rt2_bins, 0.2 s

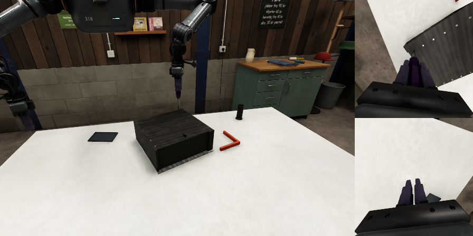R 393 -371 209, 0 0 -100, -94 -34 0, 11. L 294 345 276, 0 0 -100, 87 -49 0, 27. Base. Camera 1208 74 581, -85 24 -46, 28 96 -2

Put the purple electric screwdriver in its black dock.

0 128 128 128 128 128 128 226 128 128 133 128 128 128 255 128 128 128
